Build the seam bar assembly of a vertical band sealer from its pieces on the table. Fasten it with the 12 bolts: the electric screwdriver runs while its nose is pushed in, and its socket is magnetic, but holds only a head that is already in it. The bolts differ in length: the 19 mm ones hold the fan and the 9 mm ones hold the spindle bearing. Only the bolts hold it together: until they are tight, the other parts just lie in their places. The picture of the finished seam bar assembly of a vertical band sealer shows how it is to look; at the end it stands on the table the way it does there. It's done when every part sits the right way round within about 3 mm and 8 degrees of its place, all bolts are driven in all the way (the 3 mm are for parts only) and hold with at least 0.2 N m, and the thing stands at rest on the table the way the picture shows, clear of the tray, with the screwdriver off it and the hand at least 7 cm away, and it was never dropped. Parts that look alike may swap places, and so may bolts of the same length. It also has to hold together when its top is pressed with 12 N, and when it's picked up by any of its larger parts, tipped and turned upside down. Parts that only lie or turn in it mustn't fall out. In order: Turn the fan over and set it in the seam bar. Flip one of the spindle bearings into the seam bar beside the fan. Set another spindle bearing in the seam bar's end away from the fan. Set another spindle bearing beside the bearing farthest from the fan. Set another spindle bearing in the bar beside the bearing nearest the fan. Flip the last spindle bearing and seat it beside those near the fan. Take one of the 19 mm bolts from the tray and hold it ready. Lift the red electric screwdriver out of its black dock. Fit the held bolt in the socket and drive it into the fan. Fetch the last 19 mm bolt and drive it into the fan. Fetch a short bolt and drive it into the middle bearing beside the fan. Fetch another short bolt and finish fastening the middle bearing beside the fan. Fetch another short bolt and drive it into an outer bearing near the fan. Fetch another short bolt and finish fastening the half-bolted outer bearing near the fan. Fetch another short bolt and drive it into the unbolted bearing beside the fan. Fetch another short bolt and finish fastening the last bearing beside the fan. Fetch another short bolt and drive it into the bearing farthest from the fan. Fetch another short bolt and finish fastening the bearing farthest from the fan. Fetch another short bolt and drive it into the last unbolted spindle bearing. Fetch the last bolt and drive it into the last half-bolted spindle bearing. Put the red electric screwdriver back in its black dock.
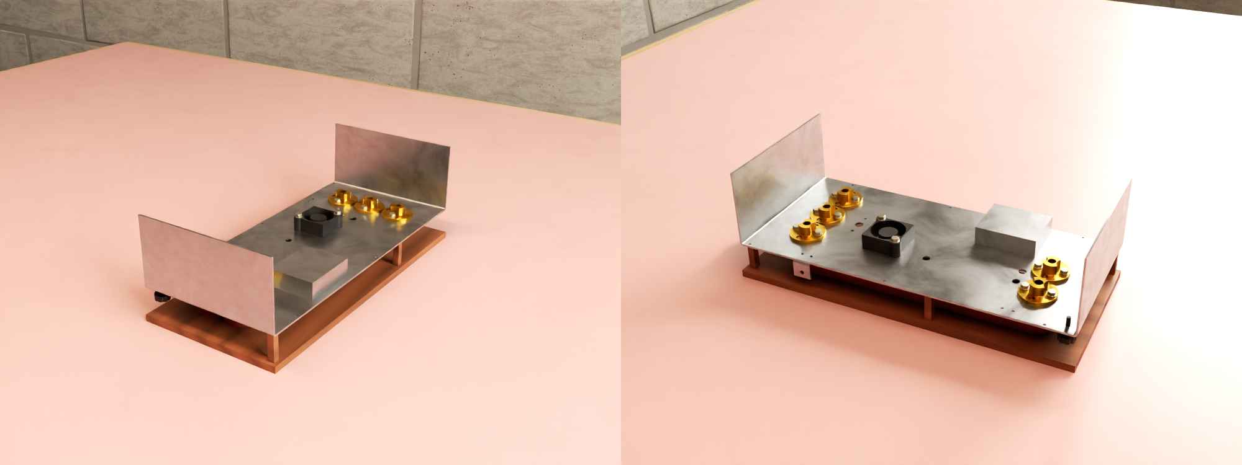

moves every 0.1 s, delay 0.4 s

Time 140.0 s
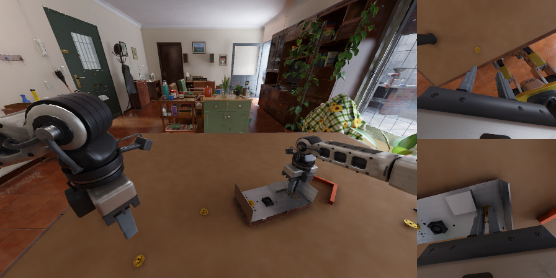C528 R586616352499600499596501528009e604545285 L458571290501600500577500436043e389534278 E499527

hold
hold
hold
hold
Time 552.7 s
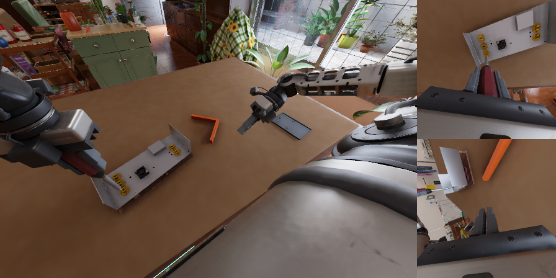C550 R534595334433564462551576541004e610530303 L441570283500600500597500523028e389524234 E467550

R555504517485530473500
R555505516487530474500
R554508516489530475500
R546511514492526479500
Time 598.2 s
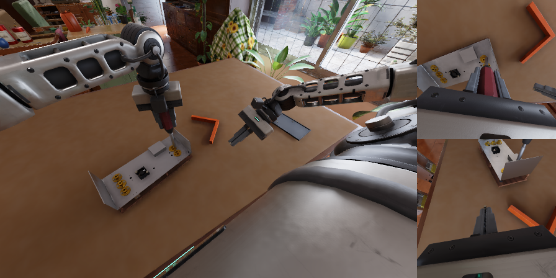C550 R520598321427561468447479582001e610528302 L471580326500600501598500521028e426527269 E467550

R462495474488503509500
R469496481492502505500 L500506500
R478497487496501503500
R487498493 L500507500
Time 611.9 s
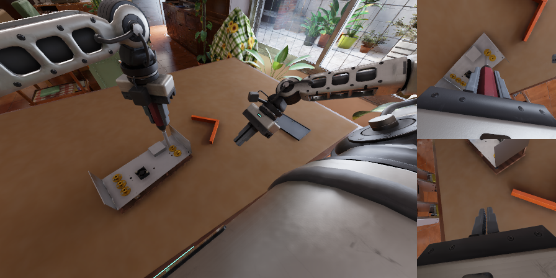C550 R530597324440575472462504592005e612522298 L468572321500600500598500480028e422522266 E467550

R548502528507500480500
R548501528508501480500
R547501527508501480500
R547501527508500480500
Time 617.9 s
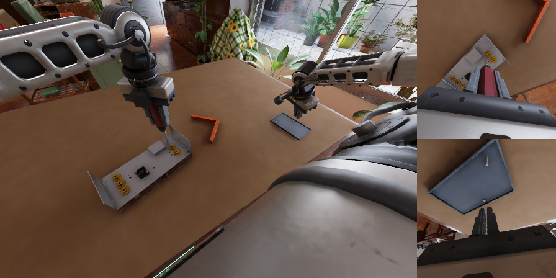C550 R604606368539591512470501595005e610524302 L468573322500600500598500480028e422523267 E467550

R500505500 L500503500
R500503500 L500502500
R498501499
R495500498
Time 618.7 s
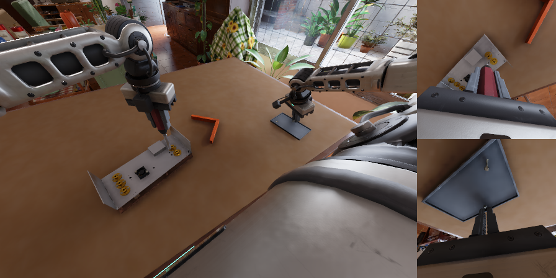C550 R604612367539591510473501596005e609528303 L468577322500600500598500480028e422525267 E467550

R496501499499500506500
R499502499496500513500
R501502500495501517500
R500503500495500518500
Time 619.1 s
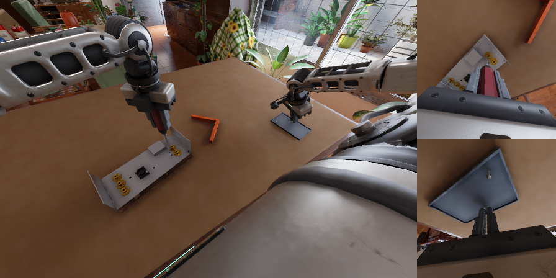C550 R602612366539591510473501596005e609528303 L468577322500600500598500480028e421525267 E467550

R501503500495500518500
R501503500495500517500
R500503501497500512500
R500502500499500505495
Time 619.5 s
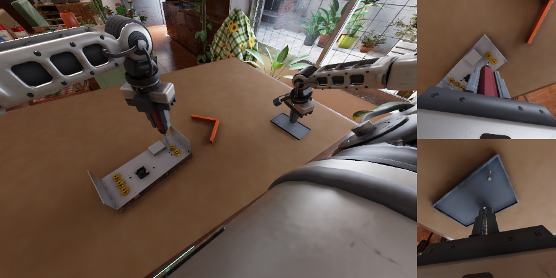C550 R601612366524597506473501596005e609526303 L468576322500600500598500480028e421525267 E467550

hold
hold
hold
hold
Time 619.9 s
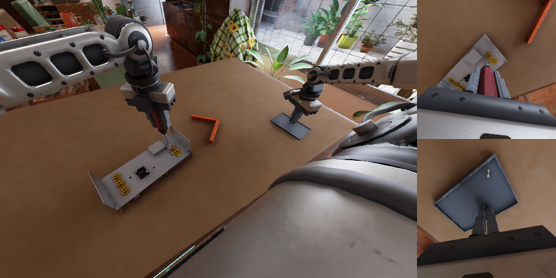C550 R601613367501600500473500596005e610526302 L468576322500600500598500480028e421525267 E467550

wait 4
Re499497502
hold
hold
hold
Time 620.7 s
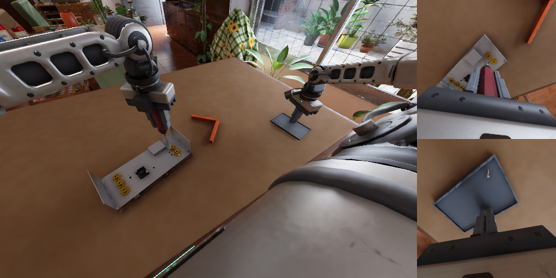C550 R601613367500600500473500596001e610526302 L468576322500600500598500480028e422525267 E467550

hold
hold
hold
hold
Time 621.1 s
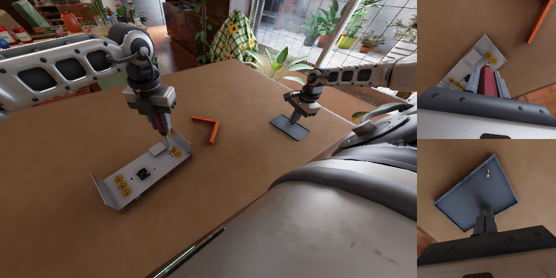C550 R599612369500600500473500596001e607524306 L466576325500600500598500480028e419523269 E467550

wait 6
L500500500
L500503500
L500506500
L500506500
L500507500
L500506500
hold
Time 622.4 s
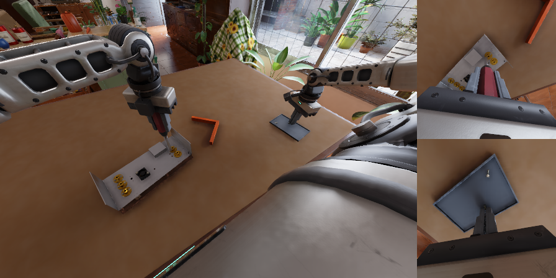C550 R599612369500600500473500596001e607524305 L466576325500600501598500480028e419523269 E467550

L500505500
hold
hold
hold
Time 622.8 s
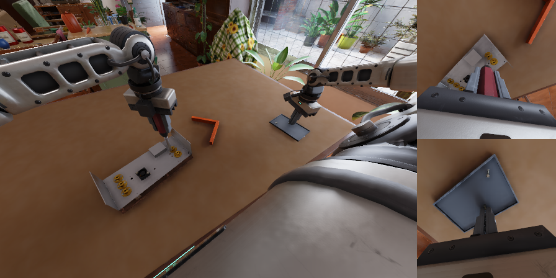C550 R598612369500600500473500596001e607524306 L466577325500600501598500480028e419523270 E467550

L500505500
L500506500
hold
L500506500
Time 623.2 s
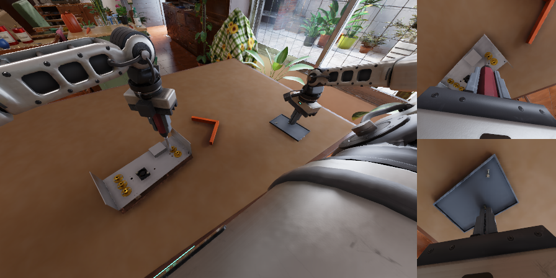C550 R598612369500600500473500596001e607524306 L466577325500600501598500480028e419523270 E467550

L500507500
R500501500
R500499500
R499496500
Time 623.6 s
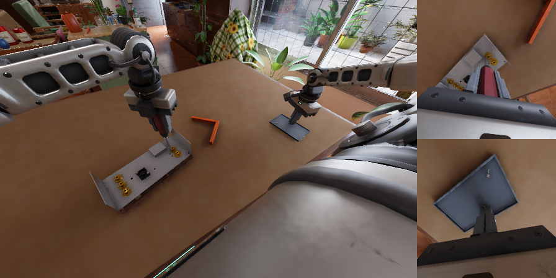C550 R598612369500600500473500596001e607524306 L466577325500600501598500480028e419523270 E467550

R495491498499500501500
R489486494499500503500
R479484488498499506500
R469484482496499510500
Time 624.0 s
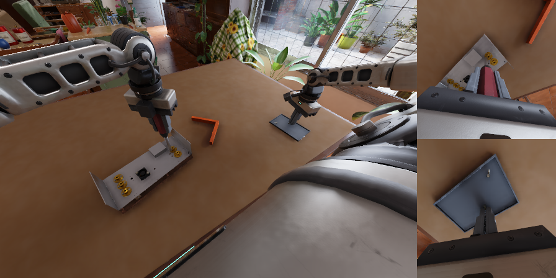C550 R598612369500600500473500596001e607524306 L466577325500600501598500480028e419524270 E467550

R460488477494499513500 L500507500
R454492472493498515500
R451495470493498516500
R450495471494498516500
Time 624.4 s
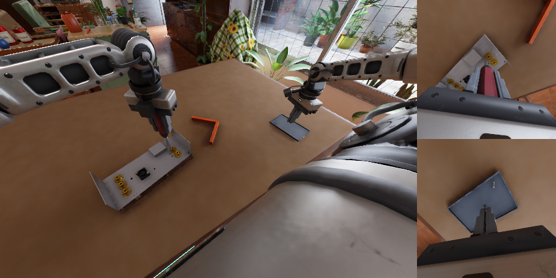C550 R592606365494600498472501596001e608519304 L466577325500600501598500480028e419524270 E467550

R451495471494498516500
R451495471493498516500
R451495470493499517500
R450495470494499517500
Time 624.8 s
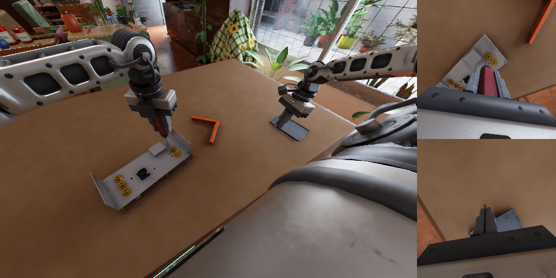C550 R572602353472595488470503595001e608514301 L466578325500600501598500480028e419524270 E467550

R451494471494498516500
R451494471494498516500
R452494471494499517500
R452494471494499517500
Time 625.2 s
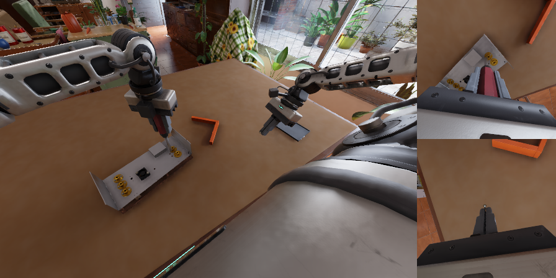C550 R551600340451585479467504594001e609514300 L466578325500600501598500480028e419524270 E467550

R452494471495499516500
R452493471495499516500
R453493471494499517500 L500506500
R453493472494499517500
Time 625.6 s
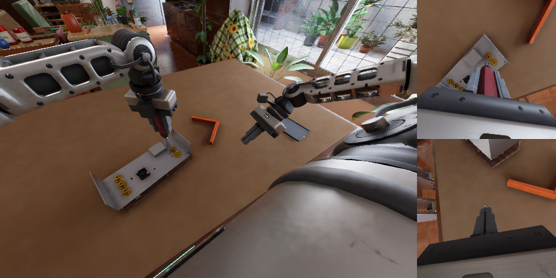C550 R530597327433568471464504593001e609518301 L466578325500600501598500480028e419524270 E467550

R453494472495499516500
R454493472496499515500
R458494475496500512500 L500506500
R463496480497500509500
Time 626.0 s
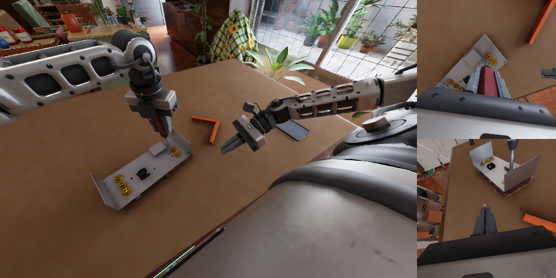C550 R509594315419547465461502592001e607527306 L466578325500600501598500480028e419524270 E467550

R473498486498500506500
R482499491499500503500
R491500495
R497500499
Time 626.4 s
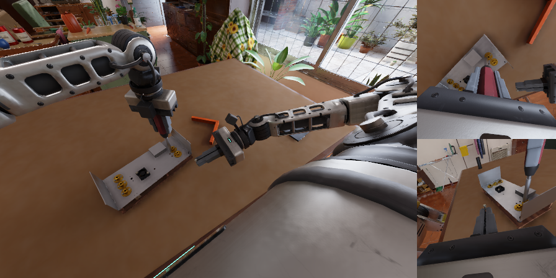C550 R490591303412528462460500592001e602542310 L466578325500600500598500480028e419524270 E467550

hold
hold
Re502506495
hold
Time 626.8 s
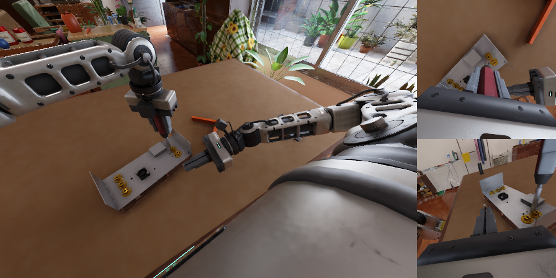C550 R483591300411523462460499592001e598549312 L466578325500600500598500480028e419524270 E467550

hold
hold
hold
hold
hold
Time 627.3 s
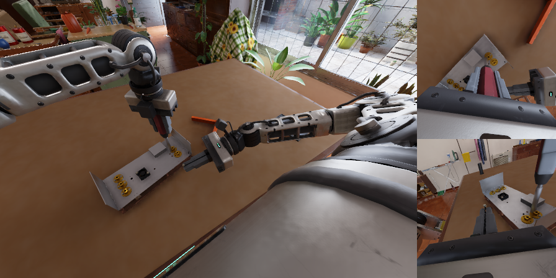C550 R483591300411524461460499592001e598551311 L466578325500600500598500480028e419524270 E467550

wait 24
L499504500
L499499500
L500493499
L501489498
L504482494500499500500
L509477487500498500500
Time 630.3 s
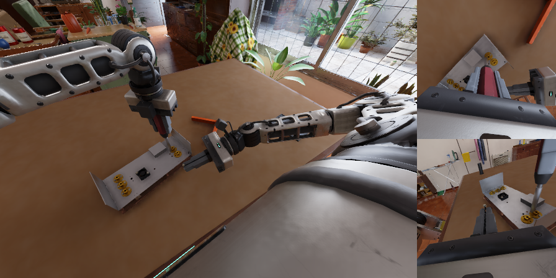C550 R483591300411524462460499592001e598551311 L466578325500600500598500480028e419524270 E467550

L512475480500496501500
L517475474500495500500
L520475469500495500500
L522478466499494500500
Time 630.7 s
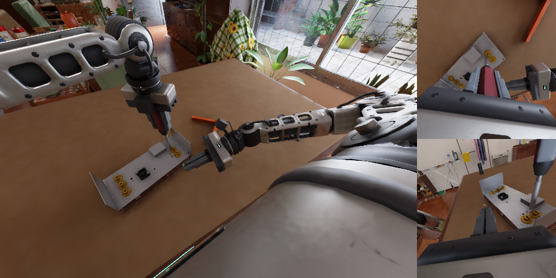C550 R483591300411524462460499592001e598551311 L467572323500600501598500481028e419521269 E467550

L521481467499494500500
L519485471499495500500
L515490477500496500500
L510495484
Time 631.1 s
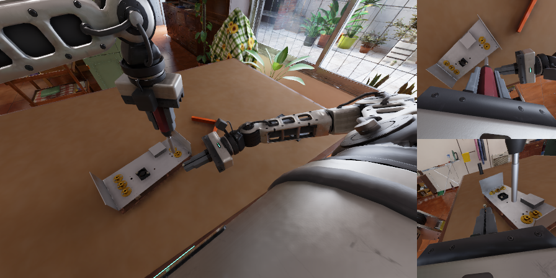C550 R483591300411524462460499592001e598551311 L474561311500600501599500488028e417515267 E467550

L506498491499499499500
L503499496
L501500499500500500500
hold
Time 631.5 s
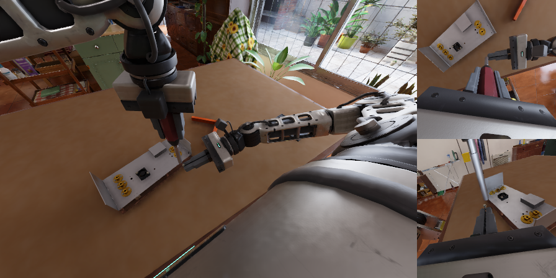C550 R483591300411524462460499592001e598551311 L482556300499600501600501495028e418510267 E467550

hold
hold
hold
hold
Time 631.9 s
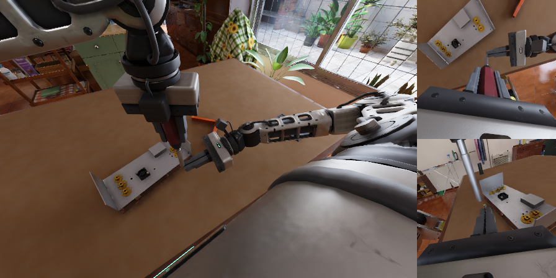C550 R483591300411524462460499592001e598551311 L483556298500600500600500496028e418510267 E467550

hold
hold
hold
hold
hold
hold
hold
hold
hold
L500499500
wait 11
L500500501500504500500
L500501503500510500500
L500502504500514500500
L501504504500515500500
R500499500 L501504502500511500500
L500502501500505500500
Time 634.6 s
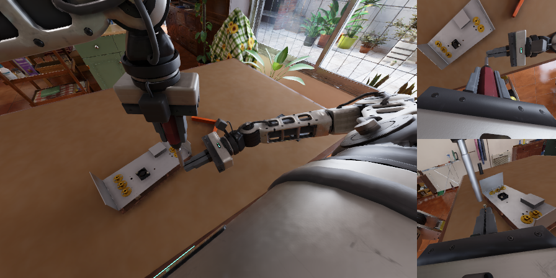C550 R483591300411524462460499592001e598551311 L483556298500600501600500493028e418510267 E467550

L500501500
L500502500
L500502500
L500502500
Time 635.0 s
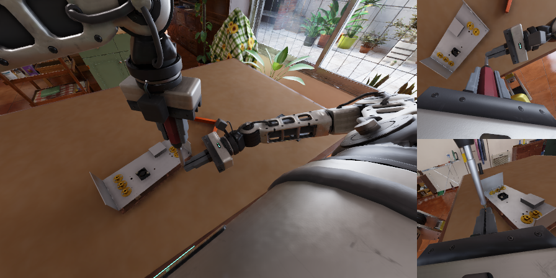C550 R483591300411524462460499592001e598551311 L483557300500600500597500475028e419512267 E467550

L500501500500495500500
L500501500500488500500
hold
L499500500500501500500
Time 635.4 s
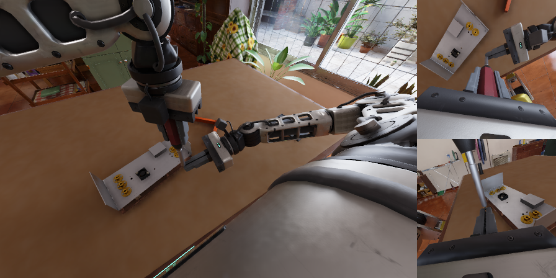C550 R483591300411523462460499592001e598551311 L483559300500600500596500473028e419513268 E467550

L500500499500511500500
L500500499500516500500
L501500500500516500500
L501500500500513500500
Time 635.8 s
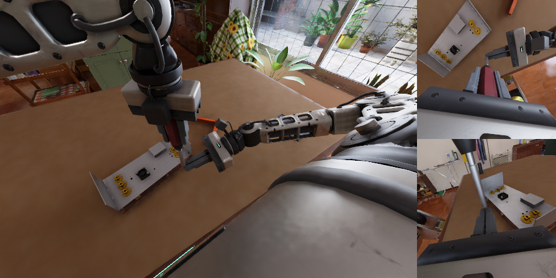C550 R483591300411524462460499592001e598551311 L483559300500600500599500484028e419512267 E467550

L500500500500503500500
L500500500500491500500
L500500500500488500500
L500500500
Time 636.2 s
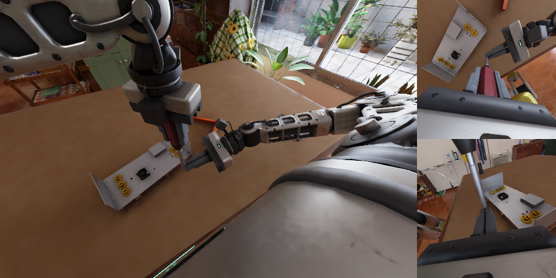C550 R483591300411524462460499592001e598551311 L483559300500600501594500465028e418513268 E467550

L500500500500498500500
hold
hold
Le500495499
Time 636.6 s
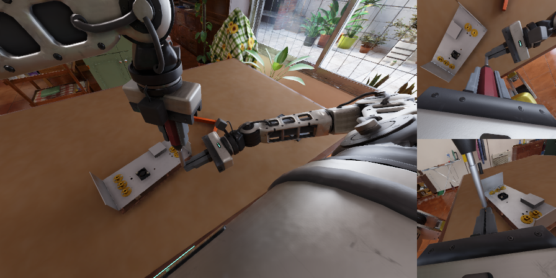C550 R483591300411524462460499592001e598551311 L483559300500600501595500470028e419513268 E467550

hold
hold
hold
hold
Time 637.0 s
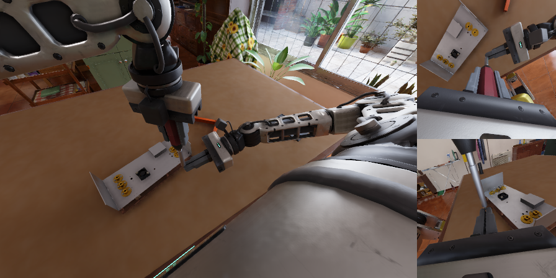C550 R483591300411524461460499592001e598551311 L483559300500600501596500472028e419513268 E467550

R500500500500500501500
hold
hold
hold
hold
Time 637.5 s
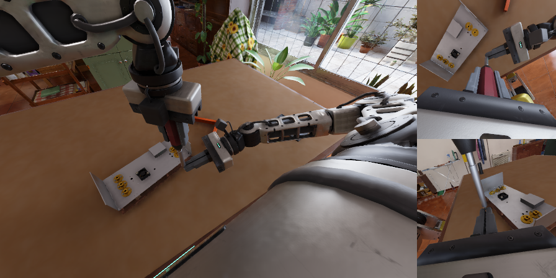C550 R483591300411524462460499592001e598551311 L483559300500600500596500472028e419512267 E467550

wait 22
R500500500500500500514
R500500500500500500508
R501500500 L500499501
R505500504498500499500 L499497504
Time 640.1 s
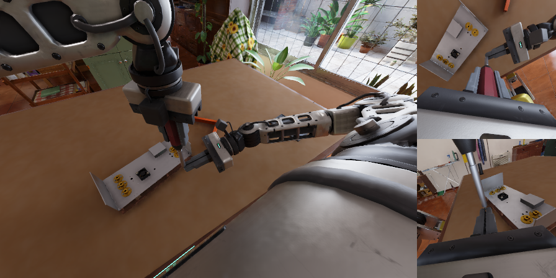C550 R483591300411523462460499592001e598551311 L483559300500600501596500472028e419512267 E467550

R511501509496501497500 L497495509
R517502516491504492500 L493498519
R521502523485507487500 L490503528
R522502532478511482500 L488513534
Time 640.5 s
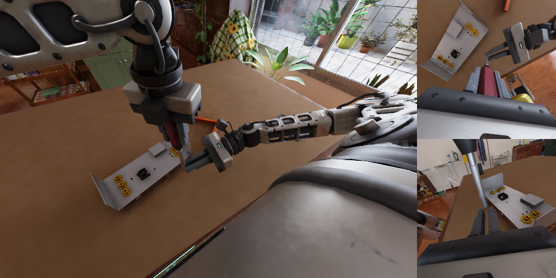C550 R483591300411523461460499592009e598551311 L483559300500600500596500472028e419512267 E467550

R522502539473514478503 L487520536500500500500
R522502542471517475503 L488524532
R522503544470519474497 L491524524
R523503544470521475500 L494519514
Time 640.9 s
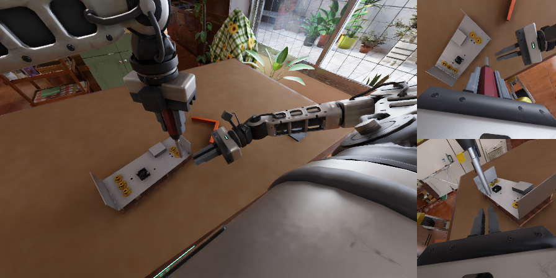C550 R491592308412530464469521593009e601545310 L480560310500600500596500472028e420512268 E467550

R525504543471523476500 L496512507
R527505541472525477500 L498505503
R529505540473527477500
R533504538474529478500
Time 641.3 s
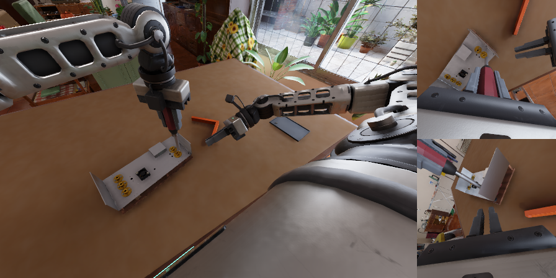C550 R501593327417547469507563577005e603537310 L475570322500600500596500472028e424518271 E467550

R535503535475530479500
R538504530476531479500
R540504526477532480500
R543503523479534481500
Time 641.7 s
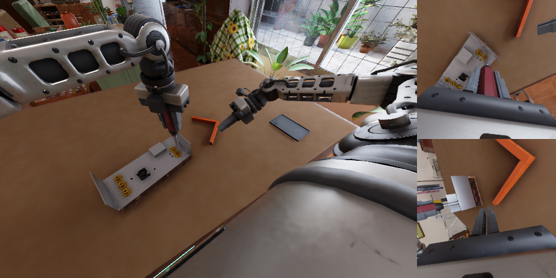C550 R513595344426563476554577535005e603535311 L474573323500600500596500472028e424520271 E467550

R546502520480536482500
R548501517482537483500
R548500514483537484500
R548500512485538484500
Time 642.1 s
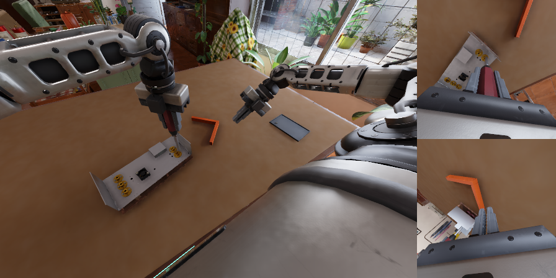C550 R530596357438577483578558477005e603533310 L474572323500600500596500472028e424520271 E467550

R549501511486539485500
R547505510488539487500
R544509510490537488500
R538512508493531490500
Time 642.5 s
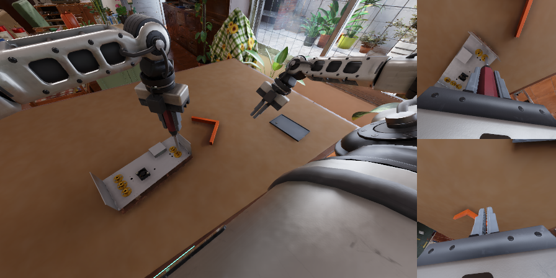C550 R551597364452587492561526425005e606528307 L474572323500600500596500472028e424520271 E467550

R530512506495523493500
R519511503497514496500
R510509501499507498500
R504505500
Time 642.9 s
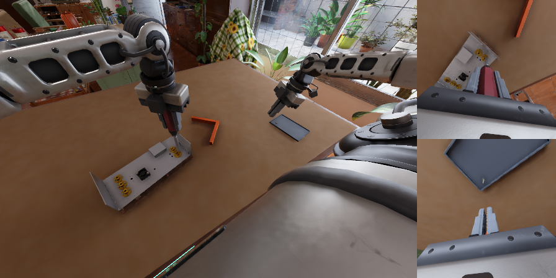C550 R570599369467594499514504401005e608524304 L474572323500600500596500472028e424520271 E467550

hold
hold
hold
hold
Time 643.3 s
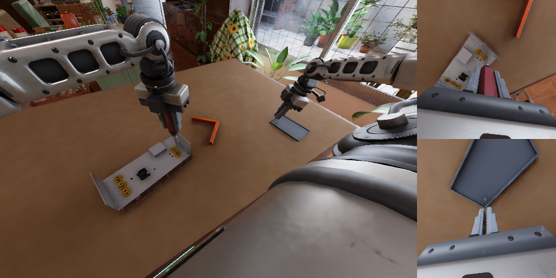C550 R578604370472596501495500400005e608524304 L474572323500600500596500472028e424520271 E467550

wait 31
R500501500500501501500 L500500500
R499502500500501503500 L501501501
R499504499500501505500 L501502501
R499506499500501507500 L500503501
R500508500500501507500 L500503500
R499509500500501507500 L500502500
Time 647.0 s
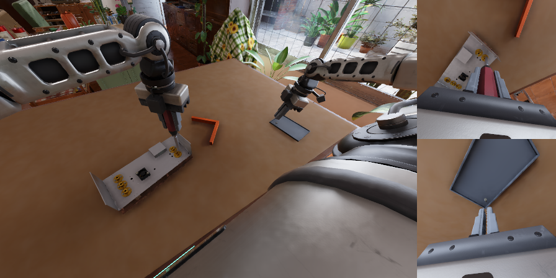C550 R578604370472596501495500400005e608524304 L474573323500600500596500472028e424520271 E467550

R499509500500501505500 L500502500
R500508499 L500502500
R500506499 L500502500
R500504500 L500502500
